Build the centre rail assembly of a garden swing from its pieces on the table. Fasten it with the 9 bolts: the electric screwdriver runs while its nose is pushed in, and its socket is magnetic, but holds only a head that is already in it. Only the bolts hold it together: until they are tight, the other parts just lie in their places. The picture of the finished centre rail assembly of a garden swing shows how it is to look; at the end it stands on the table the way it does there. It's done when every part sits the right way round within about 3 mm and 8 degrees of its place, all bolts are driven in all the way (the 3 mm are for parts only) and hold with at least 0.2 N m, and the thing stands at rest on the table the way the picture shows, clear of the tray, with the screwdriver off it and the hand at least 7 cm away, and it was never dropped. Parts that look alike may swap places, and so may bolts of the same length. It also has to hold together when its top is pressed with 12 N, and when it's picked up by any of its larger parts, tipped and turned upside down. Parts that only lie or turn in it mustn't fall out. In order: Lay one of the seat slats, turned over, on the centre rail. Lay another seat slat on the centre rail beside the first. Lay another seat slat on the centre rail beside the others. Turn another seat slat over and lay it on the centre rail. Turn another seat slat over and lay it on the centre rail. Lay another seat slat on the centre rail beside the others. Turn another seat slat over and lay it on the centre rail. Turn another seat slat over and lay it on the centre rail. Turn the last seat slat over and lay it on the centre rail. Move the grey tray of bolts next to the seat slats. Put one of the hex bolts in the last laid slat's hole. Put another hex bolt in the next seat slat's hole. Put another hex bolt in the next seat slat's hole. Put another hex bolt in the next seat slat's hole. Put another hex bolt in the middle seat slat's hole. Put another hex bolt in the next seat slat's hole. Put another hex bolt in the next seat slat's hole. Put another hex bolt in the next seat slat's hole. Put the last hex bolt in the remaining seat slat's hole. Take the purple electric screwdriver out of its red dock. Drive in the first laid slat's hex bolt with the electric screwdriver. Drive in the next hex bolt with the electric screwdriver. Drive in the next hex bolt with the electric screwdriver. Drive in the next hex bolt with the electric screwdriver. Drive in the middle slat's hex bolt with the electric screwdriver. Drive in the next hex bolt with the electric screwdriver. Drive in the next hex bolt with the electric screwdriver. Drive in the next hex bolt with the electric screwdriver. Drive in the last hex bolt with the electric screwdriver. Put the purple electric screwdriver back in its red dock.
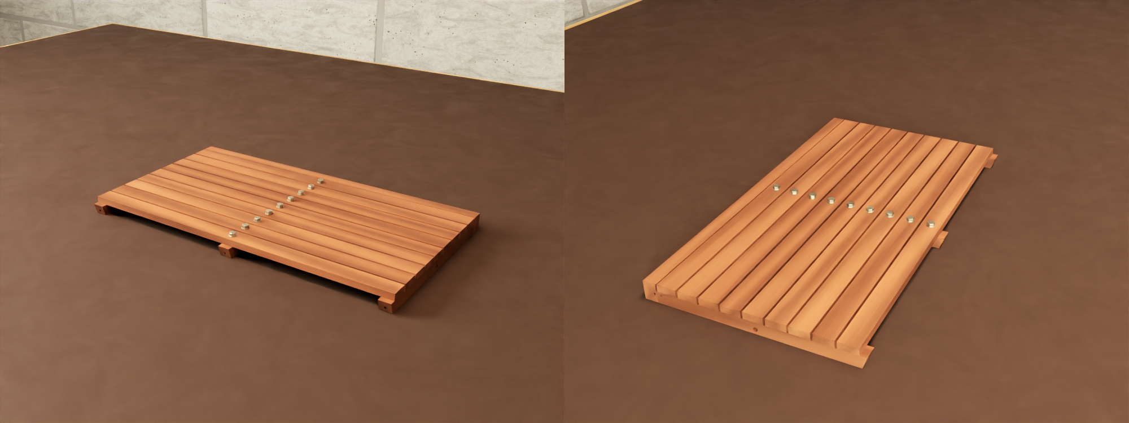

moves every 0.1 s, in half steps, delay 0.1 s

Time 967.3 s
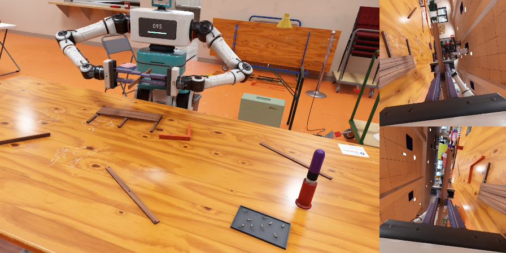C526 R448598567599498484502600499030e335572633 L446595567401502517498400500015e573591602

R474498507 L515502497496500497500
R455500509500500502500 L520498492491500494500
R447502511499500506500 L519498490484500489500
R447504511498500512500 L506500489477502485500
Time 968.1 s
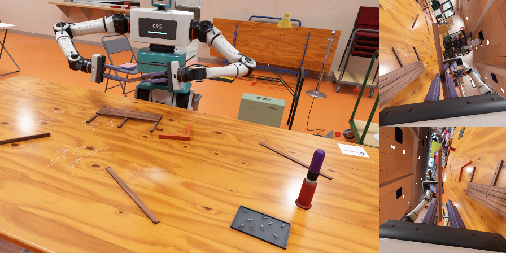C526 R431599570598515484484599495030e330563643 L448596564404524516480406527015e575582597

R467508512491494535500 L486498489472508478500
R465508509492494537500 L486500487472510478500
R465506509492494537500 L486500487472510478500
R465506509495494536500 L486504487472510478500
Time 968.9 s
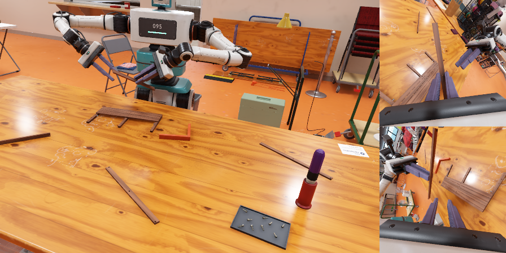C526 R416602575579561488438576480030e327549649 L442598559420559512462434565015e564569581

R467506512497488536500 L488518487474516478500
R465506511497488536500 L488520487476518477500
R461506510497488534500 L489520485478518477500
R461504510499486535500 L489518485478520477500
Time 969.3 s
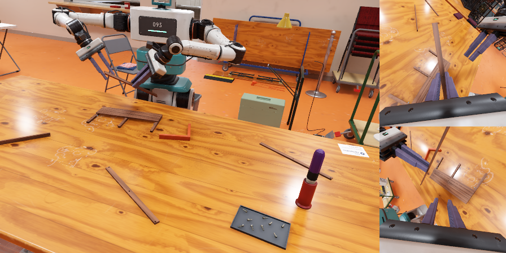C526 R406603577557582492420553471030e327545647 L439603556435575510463457582015e555563575

R463502513501486535500 L490518488478520477500
R463500513501486535500 L490522488480522477500
R463500513501486535500e511476478 L488526487483522476500
R461502510501486535500 L488530487483522476500
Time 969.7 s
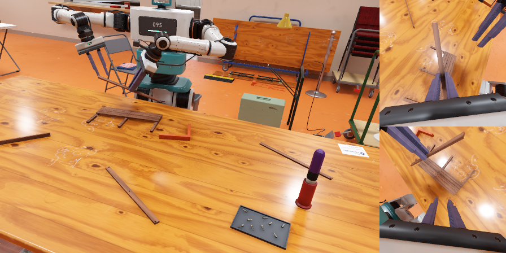C526 R398603580534594497413531462030e328541643 L437608553451587507471477593015e544558569

R461500510503484535500 L488532487484524476500
R465498511504486531500 L488534487484524476500
R471500510505488527500 L490540488487524475500
R478500508504490519500 L491540486487524475500
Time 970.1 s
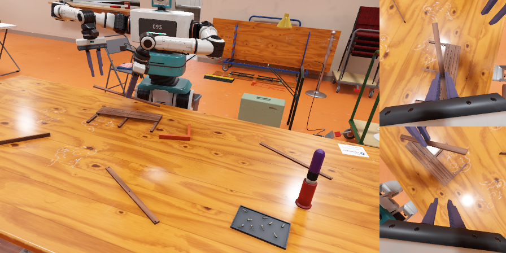C526 R389603582510599500412509453030e331536638 L435616550469595503486492599015e530556566

R485500505503494513500 L490538488489524475500
R491500504 L490538488489526475500
L491538486490524478500
R500502500500500502500 L492538488494520480500
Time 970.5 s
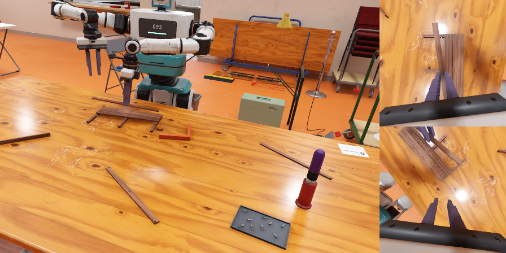C526 R386603583502600503414503449030e332535635 L433625547489599500506501600015e514555566

L494542491495516485500
L495540495496510491500
L496536497499506496500
L500530498
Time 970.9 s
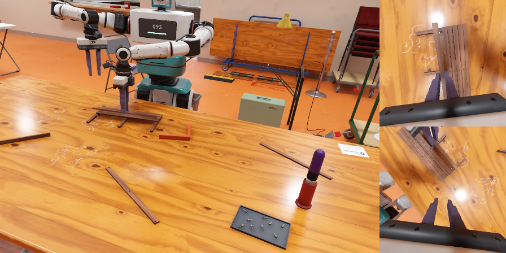C526 R386603583501600502414502449030e333535635 L432634545499600498516502599015e503557568

L500520500
L500510502
hold
hold
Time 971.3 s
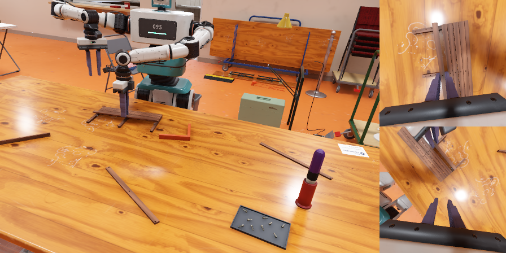C526 R386603583501600502414502449030e333535635 L432638545499600498517502599015e502559569

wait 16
L500502500
L501506504
L504510509
L504510509500498500500
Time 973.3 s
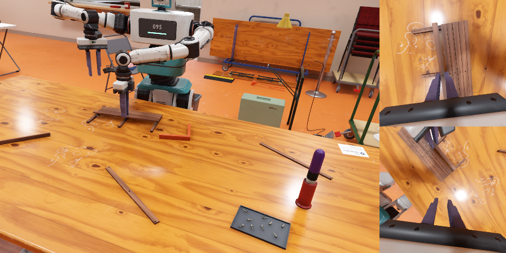C526 R386603583501600502414502449030e333535635 L432639546499600498517502599015e502559569

L503508507
L501506504
L500506502
L500504500
